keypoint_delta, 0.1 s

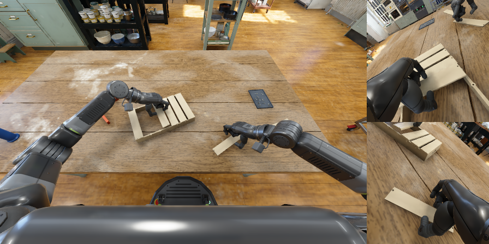R 225 539 236, -16 98 -8, -56 -2 83, 30, tips 16 16 107, 16 78 107, 6 44 74, -10 41 66, -21 39 60. L -118 510 374, 21 97 -9, -90 16 -41, 20, tips 17 -22 107, 17 -70 108, 6 -45 63, -10 -43 56, -22 -42 51. Base. Head 0 53. Camera 1320, 0 85 53, 100 0 0

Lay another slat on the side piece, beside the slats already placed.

R500500500503500497498500504t500500500i500500500m500500500r500500500l500500500 L500501501514498504488503491t500493497i501509496m500500500r500500501l500500500
